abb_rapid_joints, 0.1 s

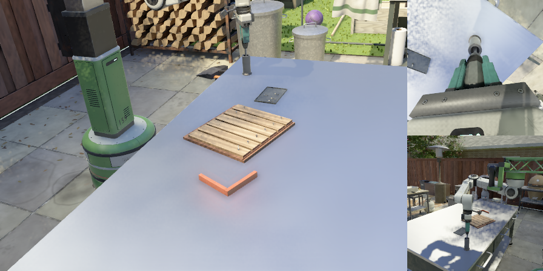R joints 5 101 -106 116 -87 71 -109, 572 289 936, 0 1 -100, -62 79 0, 31. Torso joints 408. Base. Camera 1340 -1515 1559, -44 75 -50, 89 45 -10
MoveAbsJ [5.2,100.6,-106.4,116.2,-87.4,70.6,-109.2], vmax, fine, tool0;
g_MoveTo 30.7;
Set_torso [408.1];
Set_base [0.0,0.0,0.0];

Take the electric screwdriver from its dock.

MoveAbsJ [6.4,103.4,-102.8,116.8,-83.3,72.6,-110.4], vmax, fine, tool0;
g_MoveTo 0.4;
